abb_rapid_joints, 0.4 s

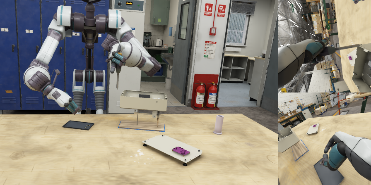R joints 58 17 -26 63 74 -66 3, 831 -42 105, -32 66 -68, 93 37 -9, 0, tips 24 46 133, 27 70 135, 9 54 93. L joints 61 33 -45 111 -11 -80 -8, 817 221 351, 53 74 -42, -84 53 -12, 0, tips 85 -118 98, 31 -44 88, 7 -49 79. Torso joints 518. Base. Camera 2123 27 532, -95 19 -24, 18 98 6
T_ROB_R: MoveAbsJ [57.8,16.9,-26.1,63.3,74.1,-65.8,3.4], vmax, fine, tool0;
T_ROB_R: g_MoveTo 0.0;
T_ROB_R: Set_thumb [23.7,45.8,133.4];
T_ROB_R: Set_index [27.3,70.4,135.1];
T_ROB_R: Set_middle [8.6,54.2,92.9];
T_ROB_L: MoveAbsJ [61.1,32.7,-45.2,110.9,-11.4,-80.4,-7.5], vmax, fine, tool0;
T_ROB_L: g_MoveTo 0.0;
T_ROB_L: Set_thumb [84.8,-117.8,97.9];
T_ROB_L: Set_index [30.7,-44.5,88.0];
T_ROB_L: Set_middle [6.8,-48.6,78.6];
Set_torso [518.0];
Set_base [0.0,0.0,0.0];

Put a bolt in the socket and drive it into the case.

T_ROB_R: MoveAbsJ [61.2,16.9,-33.5,63.5,64.1,-64.2,-2.6], vmax, fine, tool0;
T_ROB_R: Set_thumb [23.7,45.7,133.4];
T_ROB_R: Set_index [26.9,70.3,135.1];
T_ROB_R: Set_middle [8.5,54.2,93.0];
T_ROB_L: MoveAbsJ [60.1,36.0,-42.0,109.7,-14.7,-88.5,-4.3], vmax, fine, tool0;
T_ROB_L: Set_thumb [83.1,-117.4,99.1];
T_ROB_L: Set_index [31.1,-44.9,83.6];
T_ROB_L: Set_middle [6.8,-51.6,73.6];
Set_base [0.0,-0.1,0.0];
